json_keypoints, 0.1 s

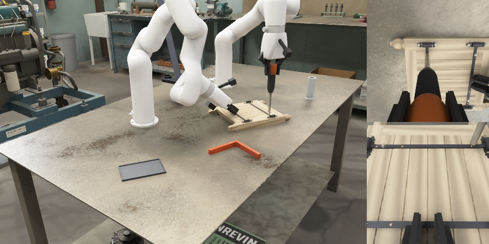R 374 -96 58, 38 65 -66, 86 -51 0, 14. L 510 -10 235, 2 -3 -100, -52 -86 1, 37. Camera 1088 -1303 596, -58 71 -39, 78 62 -3
{"right": {"points": [327.9, -174.0, 137.1, 359.5, -87.5, 58.2, 388.7, -104.9, 58.1]}, "left": {"points": [508.4, -6.8, 354.9, 495.7, -34.3, 235.4, 525.2, 14.5, 234.6]}}

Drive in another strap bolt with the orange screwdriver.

{"right": {"points": [327.7, -173.8, 133.2, 358.7, -88.0, 53.4, 388.1, -105.6, 53.2]}, "left": {"points": [508.2, -6.4, 350.2, 505.1, -18.3, 230.4, 515.5, -1.2, 230.1]}}
